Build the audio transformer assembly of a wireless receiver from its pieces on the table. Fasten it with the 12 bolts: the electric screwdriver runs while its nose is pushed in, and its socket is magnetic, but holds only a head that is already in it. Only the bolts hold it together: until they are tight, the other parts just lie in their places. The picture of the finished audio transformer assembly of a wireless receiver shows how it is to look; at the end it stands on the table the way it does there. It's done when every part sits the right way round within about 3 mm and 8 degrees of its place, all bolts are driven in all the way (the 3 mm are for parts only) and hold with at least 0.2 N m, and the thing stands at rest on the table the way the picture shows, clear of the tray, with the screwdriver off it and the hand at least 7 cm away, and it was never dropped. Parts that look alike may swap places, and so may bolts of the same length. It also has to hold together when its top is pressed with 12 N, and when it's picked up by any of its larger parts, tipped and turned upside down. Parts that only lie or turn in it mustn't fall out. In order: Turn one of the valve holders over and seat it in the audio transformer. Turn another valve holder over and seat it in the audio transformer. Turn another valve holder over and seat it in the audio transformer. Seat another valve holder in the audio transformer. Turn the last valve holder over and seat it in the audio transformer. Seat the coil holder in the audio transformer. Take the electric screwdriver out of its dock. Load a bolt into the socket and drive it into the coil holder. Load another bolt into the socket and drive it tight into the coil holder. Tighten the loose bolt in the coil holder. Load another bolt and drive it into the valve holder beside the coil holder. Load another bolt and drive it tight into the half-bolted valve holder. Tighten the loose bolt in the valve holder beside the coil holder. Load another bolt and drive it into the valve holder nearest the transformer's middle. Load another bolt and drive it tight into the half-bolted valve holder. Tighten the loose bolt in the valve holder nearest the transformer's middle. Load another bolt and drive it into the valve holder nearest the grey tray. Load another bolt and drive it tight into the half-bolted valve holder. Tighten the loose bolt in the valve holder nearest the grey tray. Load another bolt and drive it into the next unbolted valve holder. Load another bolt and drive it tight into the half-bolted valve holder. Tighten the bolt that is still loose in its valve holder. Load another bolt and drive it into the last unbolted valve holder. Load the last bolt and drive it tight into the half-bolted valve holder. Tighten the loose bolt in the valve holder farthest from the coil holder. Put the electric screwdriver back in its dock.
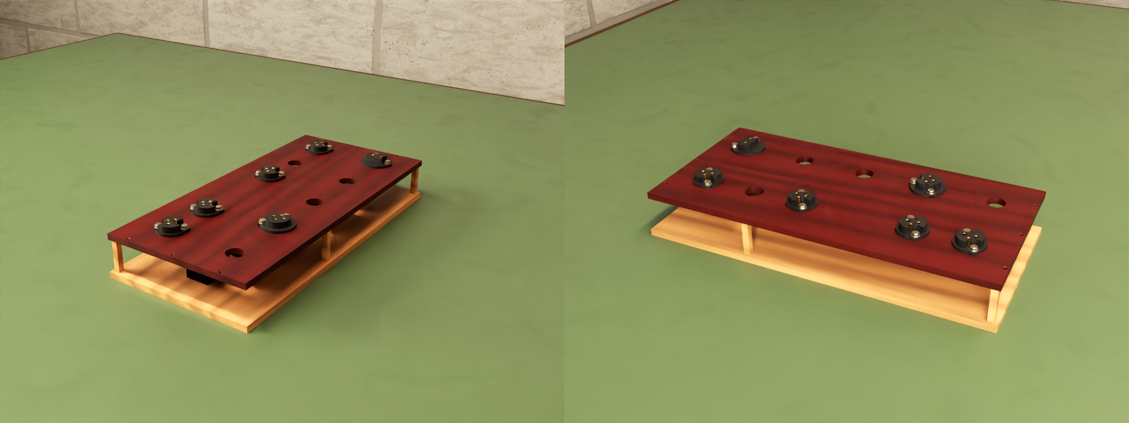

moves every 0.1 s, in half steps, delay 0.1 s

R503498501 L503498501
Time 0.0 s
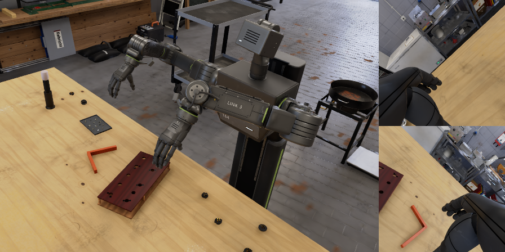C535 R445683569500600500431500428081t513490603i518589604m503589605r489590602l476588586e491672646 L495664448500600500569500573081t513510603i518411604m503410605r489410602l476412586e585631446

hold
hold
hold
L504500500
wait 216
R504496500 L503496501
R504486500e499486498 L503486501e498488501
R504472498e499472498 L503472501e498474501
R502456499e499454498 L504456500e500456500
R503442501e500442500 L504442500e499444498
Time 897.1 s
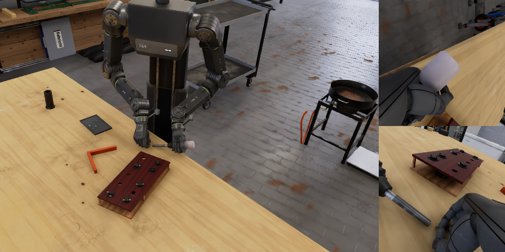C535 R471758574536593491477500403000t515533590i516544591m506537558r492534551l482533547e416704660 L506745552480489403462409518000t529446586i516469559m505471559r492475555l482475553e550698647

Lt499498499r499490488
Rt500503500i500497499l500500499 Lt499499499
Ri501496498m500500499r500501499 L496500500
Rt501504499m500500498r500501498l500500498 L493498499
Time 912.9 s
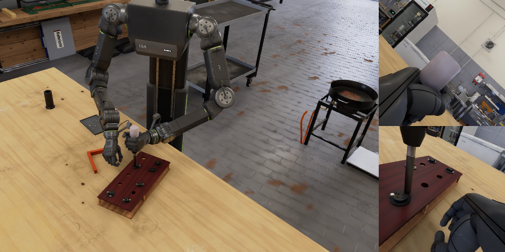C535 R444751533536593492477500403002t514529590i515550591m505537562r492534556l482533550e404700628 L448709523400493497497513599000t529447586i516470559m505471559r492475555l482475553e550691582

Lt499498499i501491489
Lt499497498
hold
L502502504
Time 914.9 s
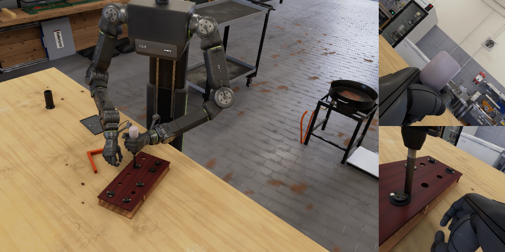C535 R444751533536593492477500403002t514529590i515550591m505537562r492534556l482533550e404700628 L447709523400494497497513599000t529447586i517470559m505471559r492474555l483475553e549691582

hold
hold
Lm499492490
hold
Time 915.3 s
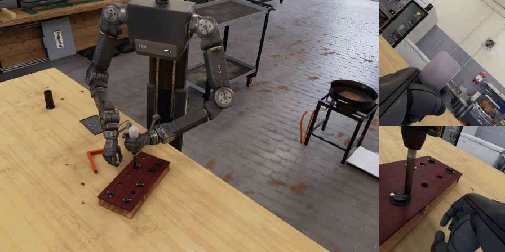C535 R444751533536593492477500403002t514529590i515550591m505537562r492534556l482533550e404700628 L447709523400494497497513599000t529447586i517470559m505471559r492474555l482475553e549691582

L500504504501500502500
hold
hold
L501504502
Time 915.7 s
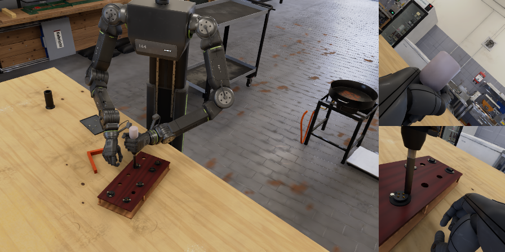C535 R444751533536593492477500403002t514529590i515550591m505537562r492534556l482533550e404700628 L447710523400494498497513599000t529447586i517470559m504471559r492474555l482475553e549691582

L501506502
L501508502l499492485
L502510504
R500500500 L500510504r499491488
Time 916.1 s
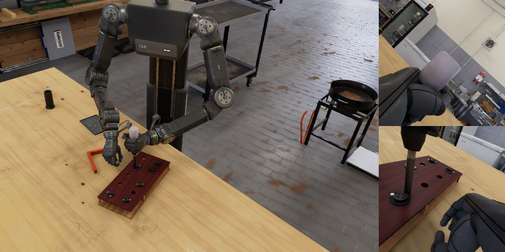C535 R444751533536593492477500403002t514529590i515550591m505537562r492534556l482533550e404700628 L448710523400494497497513599000t529447586i517470559m504471559r492474555l482475553e549691582

L499510503
Li500491488
Lm500491490
hold
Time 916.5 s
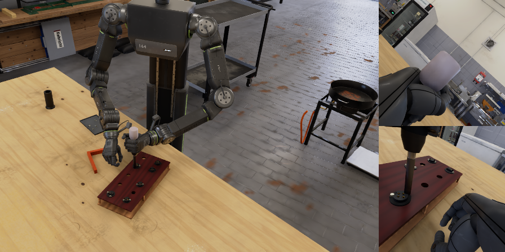C535 R444751533536593492477500403002t514529590i515550591m505537562r492534556l482533550e404700628 L447710523400495497497513599000t529447586i516470559m504471559r493475555l482475553e549691582

Ll500492485
hold
Lt499498499i501491488
L502506504t499497499
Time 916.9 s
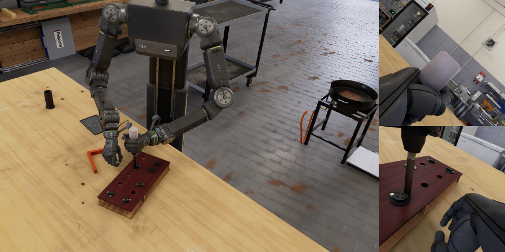C535 R444751533536593492477500403002t514529590i515550591m505537562r492534556l482533550e404700628 L447711523400495497497513599000t529447586i516470559m505471559r493475555l482475553e549691582

hold
hold
Lt499497498
Lt499496498m500492490
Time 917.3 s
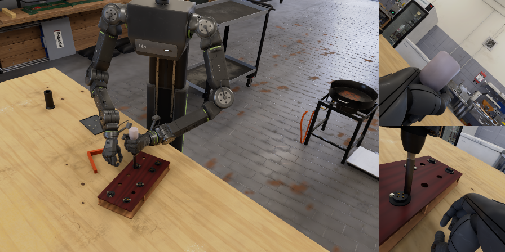C535 R444751533536593492477500403002t514529590i515550591m505537562r492534556l482533550e404700628 L448711523400495497497513599000t529446586i516469559m505471559r493474555l482475553e549691582

hold
Lr499490489
hold
Lt499496497i502491488
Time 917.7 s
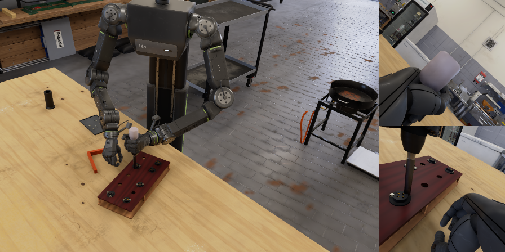C535 R444751533536593492477500403002t514529590i515550591m505537562r492534556l482533550e404700628 L448711523400495497497513599000t529446586i516469559m505471559r493474555l482475553e549691582

hold
hold
Lt499498499
Lt499499500
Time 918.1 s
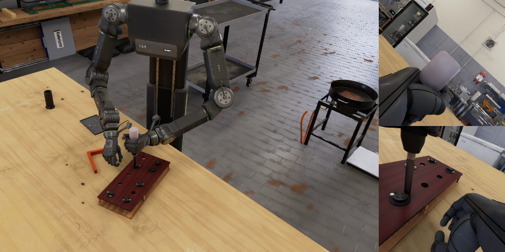C535 R444751533536593492477500403002t514529590i515550591m505537562r492534556l482533550e404700628 L448711523400495497497513599000t530446586i517469559m505471559r493474555l482475553e549691582

L502504504
L502502504
L504498503
L505496502i501491488
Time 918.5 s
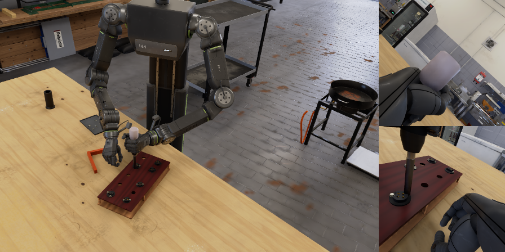C535 R444751533536593492477500403002t514529590i515550591m505537562r492534556l482533550e404700628 L448710523400494497497513599000t530447587i517470559m505471559r493474555l482475553e549691582

L504494500501496502500
L504496498501492502500
L502496499500492500500
L500496500500494500500
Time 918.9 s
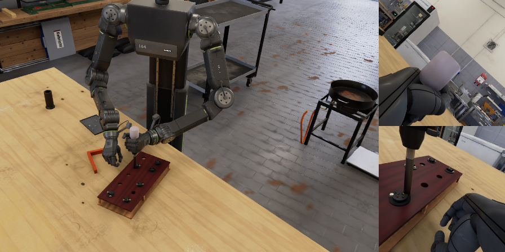C535 R444751533536593492477500403002t514529590i515550591m505537562r492534556l482533550e404700628 L448709522400494495494512599000t530447587i517470559m505471559r493474555l482475553e549692583

L501494502500496500500
L501492502
hold
L499492503
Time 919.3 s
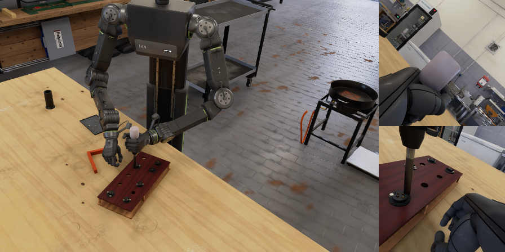C535 R444751532536593492477500403002t514529590i515550591m505537562r492534556l482533550e404700628 L448709522401493493492512599000t530447587i517470559m505471559r493474555l482475553e549693585

Li501491488
hold
hold
Lr498491488
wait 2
Lt499498498
hold
Lt499497498
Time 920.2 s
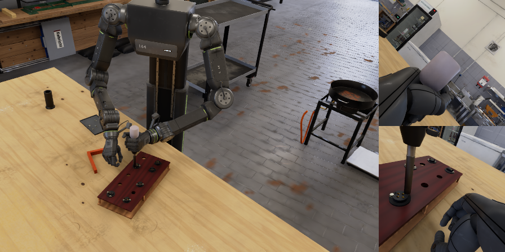C535 R444751533536593492477500403002t514529590i515550591m505537562r492534556l482533550e404700628 L448709522401493493492512599000t530447586i517470559m505471559r492475555l482475553e549693585

hold
L499492503
L503490505t498497498r499490489
L508490512499502498500
L515494517499506498500m499492489
L519494519499508498500t500498499
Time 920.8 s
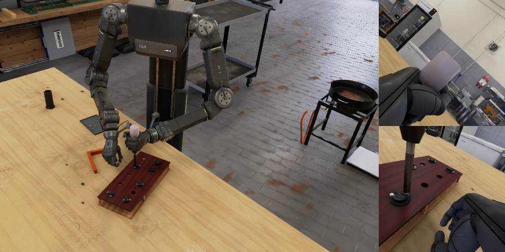C535 R444751533536593492477500403002t514529590i515550591m505537562r492534556l482533550e404700628 L448708522400493493492512599000t529446586i517470559m505471559r492475555l482475553e549693586

L521496519499508498500t500499500
L516498514
L513504511
L506506508t499498499r500490488
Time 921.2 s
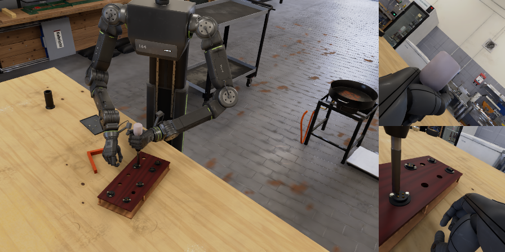C535 R444751533536593492477500403002t514529590i515550591m505537562r492534556l482533550e404700628 L451707525400494496496512599000t530447586i517470559m504471558r492475555l482475553e554691585

L503506505m500492490
L501506502t499497498
L501506502l500492484
L499506503
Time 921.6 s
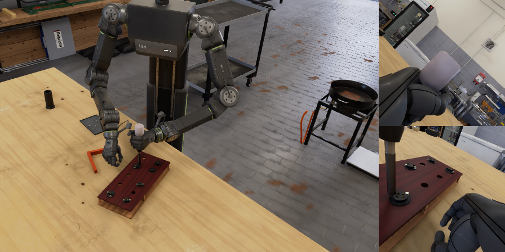C535 R444751533536593492477500403002t514529590i515550591m505537562r492534556l482533550e404700628 L452708526400494497496513599000t530447586i517470559m504471558r493474555l482475553e555691585

L497506504t498496498
Lr498491489
hold
Lt499498499
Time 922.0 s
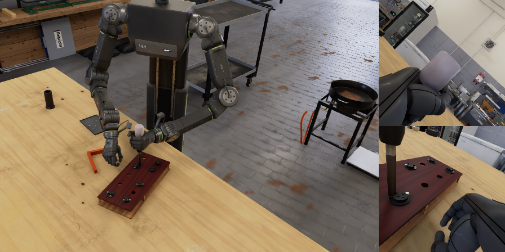C535 R444751533536593492477500403002t514529590i515550591m505537562r492534556l482533550e404700628 L452709526400494497496513599000t529446586i517470559m504471558r493475555l482475553e554691585

L500502504t500499499
hold
hold
Lt499498499
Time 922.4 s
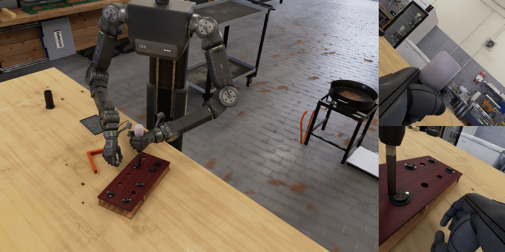C535 R444751533536593492477500403002t514529590i515550591m505537562r492534556l482533550e404700628 L452709526400495497496513599000t530447586i517470559m504471558r492475555l482475553e554691585

hold
Lt499497499
L501502502t498497499
hold
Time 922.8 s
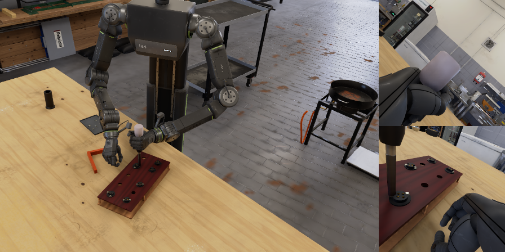C535 R444751533536593492477500403002t514529590i515550591m505537562r492534556l482533550e404700628 L452709526400495497497513599000t530447586i517470559m504471558r492475555l482475553e554691585

L501504502
Lt499498499
hold
Lr499490489
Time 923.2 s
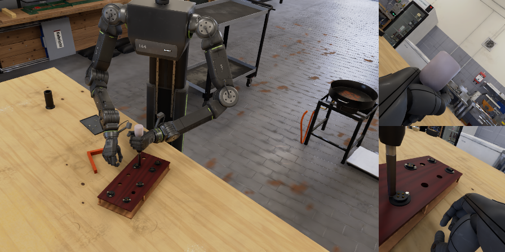C535 R444751533536593492477500403002t514529590i515550591m505537562r492534556l482533550e404700628 L452709526400495497496513599000t529447587i517470559m504471558r492475555l482475553e554691585

hold
hold
hold
hold
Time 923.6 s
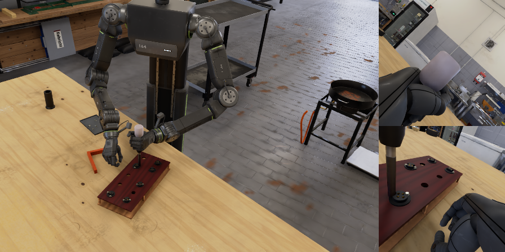C535 R444751533536593492477500403002t514529590i515550591m505537562r492534556l482533550e404700628 L452710526400495497496513599000t529447587i517470559m504471558r492475555l482475553e554691585

hold
hold
hold
hold
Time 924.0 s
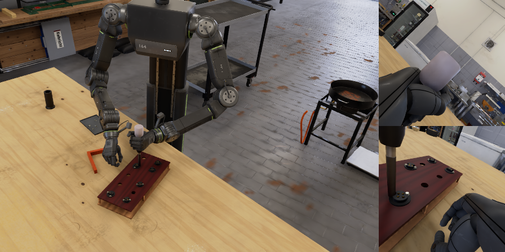C535 R444751533536593492477500403002t514529590i515550591m505537562r492534556l482533550e404700628 L452710526400495497496513599000t529447587i517470559m504471558r492475555l482475553e554691585

hold
hold
Lm500491491
hold
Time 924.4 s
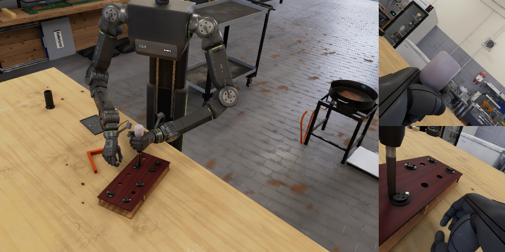C535 R444751533536593492477500403002t514529590i515550591m505537562r492534556l482533550e404700628 L452710526400495497496513599000t529447587i517470559m504471558r492475555l482475553e554691585

L500504504
L500506504
L500508504m500492490
L499510503
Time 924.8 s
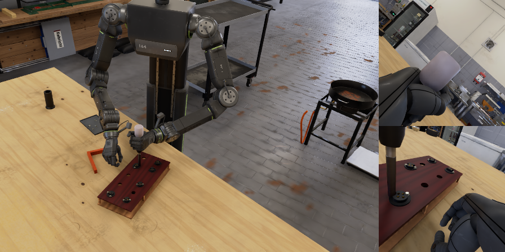C535 R444751533536593492477500403002t514529590i515550591m505537562r492534556l482533550e404700628 L452710526400495497496513599000t529447587i517470559m505471559r492474555l482475553e554691585

hold
L501508502
hold
hold
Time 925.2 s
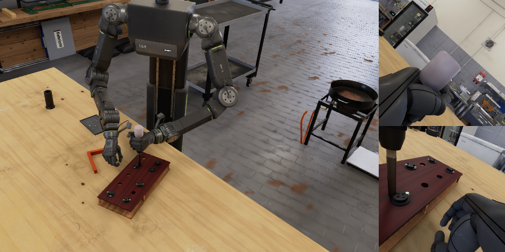C535 R444751533536593492477500403002t514529590i515550591m505537562r492534556l482533550e404700628 L452711526400495497497513599000t529447587i517470559m505471559r493474555l482475553e554691585

hold
hold
Lr499491488
L500506504501502502500l499492485
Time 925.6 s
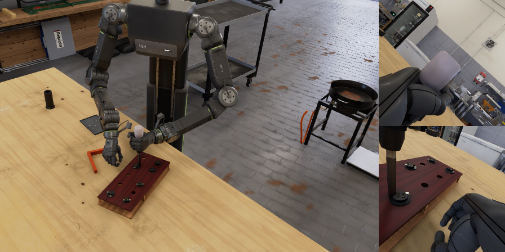C535 R444751533536593492477500403002t514529590i515550591m505537562r492534556l482533550e404700628 L452711526400495497496513599000t529447587i517470559m505471559r493474556l482475553e553691585

hold
hold
hold
Ll500492485
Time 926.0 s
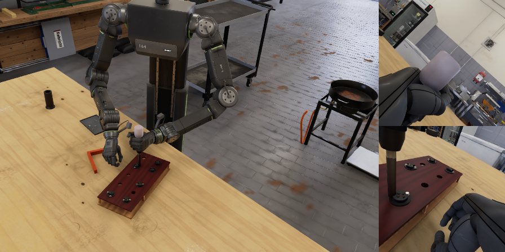C535 R444751533536593492477500403002t514529590i515550591m505537562r492534556l482533550e404700628 L452711526400495498497513599000t529447587i517470559m505471559r493474555l482475553e554691585

L501504502
Lt499497498
hold
Lt499498499
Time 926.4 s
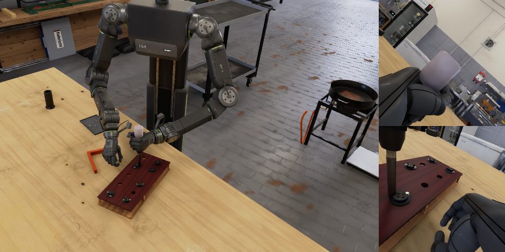C535 R444751533536593492477500403002t514529590i515550591m505537562r492534556l482533550e404700628 L452711526400495498497513599000t529447587i517470559m505471559r493474555l482475553e554691585

Lm499492490
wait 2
L502502504
L502500504
L504498503
L504496500
L502496499501496502500t499498498
L502496499501492502500t499497498
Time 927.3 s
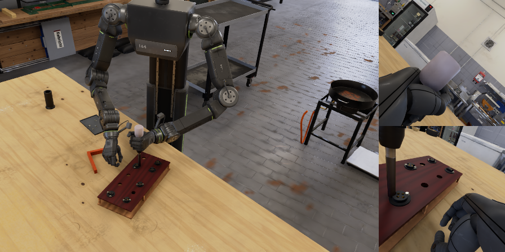C535 R444751533536593492477500403002t514529590i515550591m505537562r492534556l482533550e404700628 L452710526400495498497513599000t529447587i517470559m504471559r493474555l482475553e554691585

L502496499500490500500t499498499
L502494499
hold
L501492502
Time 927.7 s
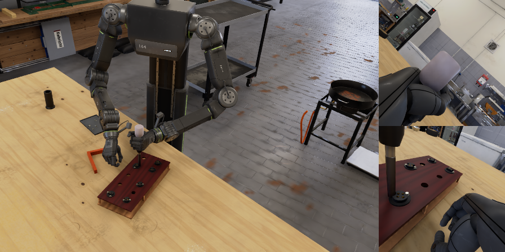C535 R444751533536593492477500403002t514529590i515550591m505537562r492534556l482533550e404700628 L452710525400494493493513599000t529447586i517470559m504471559r493475555l482475553e553693587

hold
Lm500492489
L501498502
L501498502
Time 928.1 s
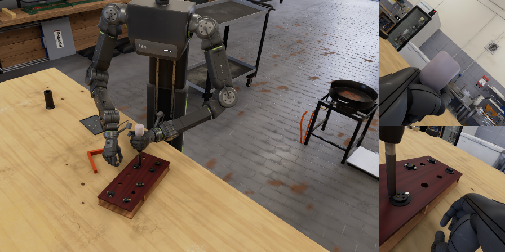C535 R444751533536593492477500403002t514529590i515550591m505537562r492534556l482533550e404700628 L452709525400494493492513599000t529447587i517470559m504471559r493475555l482475553e553693588

Lt499497498
Lm500492490
hold
Lt499496498
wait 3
Lt499496497
hold
hold
Lt498496497
hold
Lt498495498
Lt499497499
Lt500499500
hold
Ll500492484
hold
hold
Lt499497498
hold
Lt498497498
hold
Lt498496498
hold
Lt499498499
Lt500499499
hold
hold
Lt499498499
Lt499497499
hold
hold
Lt498497498m500491491
Lt498496498
hold
Lt499497499
Lt500498499
Lt500499499m500492490
hold
Lt499498498
Ll500492485
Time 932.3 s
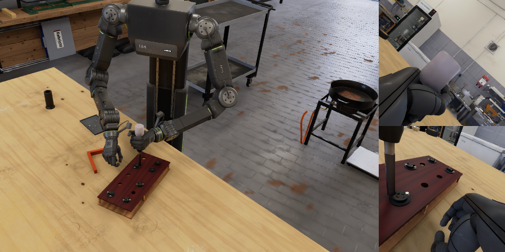C535 R444751533536593492477500403002t514529590i515550591m505537562r492534556l482533550e404700628 L453709525400494493492513599000t529447586i517470559m505471559r493475555l482475553e554693588

Lt498497498
hold
Lt498497498
Lt499497499
Lt500498499
Lr498491488
hold
Lt499498499m499492490
hold
hold
Lt499497499
Lr499490489
Lt498497498m500492490
Lt498496498
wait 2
Lt499498499
R497496504 L499496503t500499499r499491488
R492494511500498500500 L499490503
R482492523500494500500 L502482504500498500500t499498498
R471490540500490500500 L502472504t499497498
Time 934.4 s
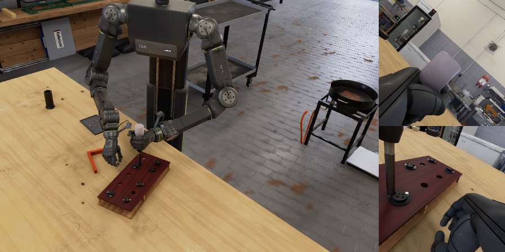C535 R444751533536593492477500403002t514529590i515550591m505537562r492534556l482533550e403700628 L453709525400494493492513599000t530447587i517470559m504471559r492475555l482475553e554693588

R463488550500486500500 L507468505504496503500m500492490
R456486559500484500500 L516468510507492505500t499497498r500490489
R452484560500484500500 L528474515513486511500
R454486564500484500500 L540480522518480518500t499496498
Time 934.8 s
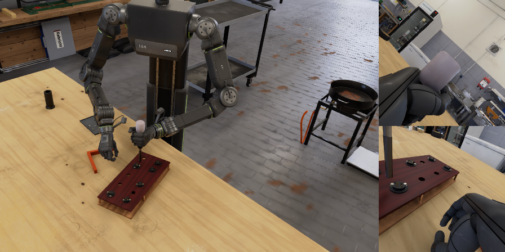C535 R439749539536593494483500402002t514529590i515550591m505537562r492534556l482533550e395698634 L453705526401493491490511599000t530447586i517470559m505471559r492475555l482475553e555694591

R457486565500482500500 L550488528523476522500l499492485
R458486567500482500500e428456539 L556492530524472526500t498496498e512518579
R455486566500482500500 L558494529527470527500
R453484567502482499500 L558494529527470527500r498491489
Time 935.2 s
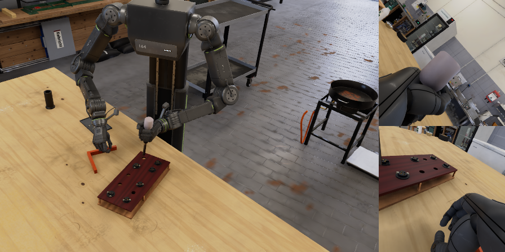C535 R430747551536593497493500400002t514529590i515550591m505537562r492534556l482533550e383692642 L462701529404484476477497597000t529446586i517470559m505471559r493474555l482475553e557698604

R452484565501482497500 L558492531527470527500t499497498l500492485
R452484565501482497500 L558492531527470527500t500498499
R454488564500482500500 L560490530527470527500
R455494566500482500500 L560492530527470527500t499498499
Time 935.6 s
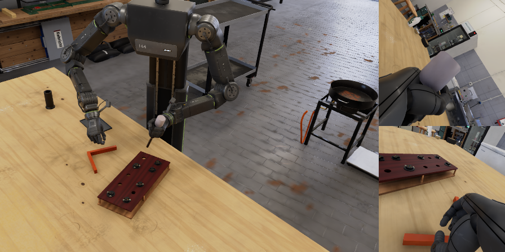C535 R422744562537593501504500400002t514529590i515550591m505537562r492534556l482533550e371683648 L472700533413475457463477590000t529446586i517470559m505471559r492475555l482475553e559699617

R454500564500484500500 L560498530527470527500
R452508565502484499500 L558512529528470528500
R452512565502482499500 L558528529527470527500
R453516567500482500500 L556546530527470527500t499497498
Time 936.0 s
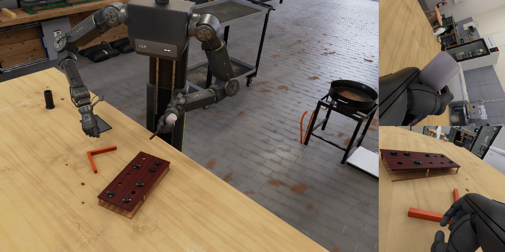C535 R415744571537593504512500401002t514529590i515550591m505537562r492534556l482533550e363672653 L481699537424471441454460579000t530446586i517470559m505471559r492475555l482475553e560698627

R453516567500482500500 L558556531527470527500
R453516567500482500500 L558564531527470527500t498496498
R452512565500484500500 L560566530528470528500l500492484
R452512565501484502500 L560570530530470527500t498496498
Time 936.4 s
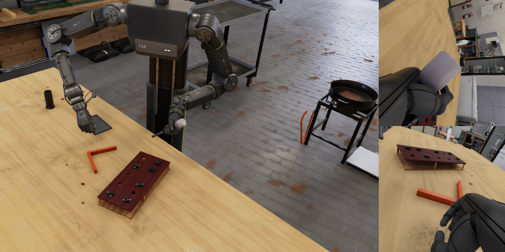C535 R406747584536593509525500403002t514529590i515550591m505537562r492534556l482533550e356661654 L492708542442472424450439561000t529446586i517470559m505471559r492475555l482475553e560697637

R452514565501484502500 L558570531529468526500t499498498
R454516564500482500500 L557570532529470526500t500499499
R454518564499482498500 L555570533529470526500
R458516562499484498500 L554566531529472526500
